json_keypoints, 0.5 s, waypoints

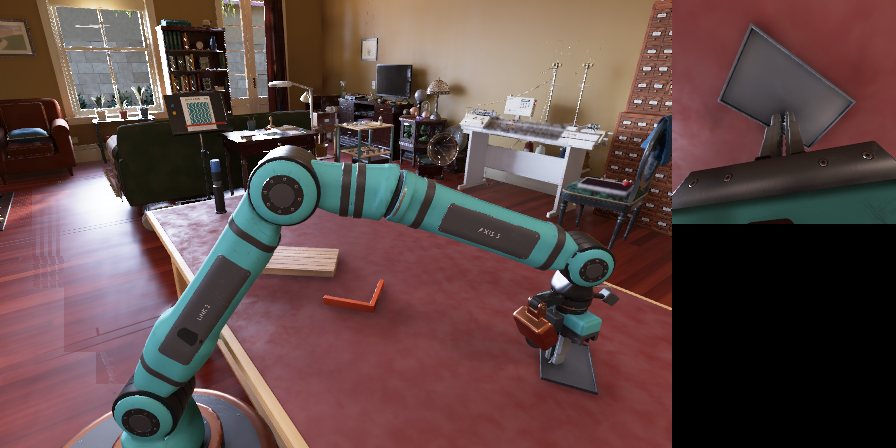R 369 -803 19, 1 0 -100, -72 -70 0, 6. Base. Camera -397 -642 578, 85 36 -38, 39 -92 0
{"arm": {"points": [368.0, -802.8, 139.0, 378.0, -793.9, 19.0, 359.4, -812.1, 18.9]}, "base": [0.0, 0.0, 0.000]}

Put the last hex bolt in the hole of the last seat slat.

{"arm": {"points": [368.7, -811.9, 148.1, 373.8, -799.8, 28.2, 364.7, -823.9, 28.1]}, "base": [-0.1, -0.2, 0.000]}
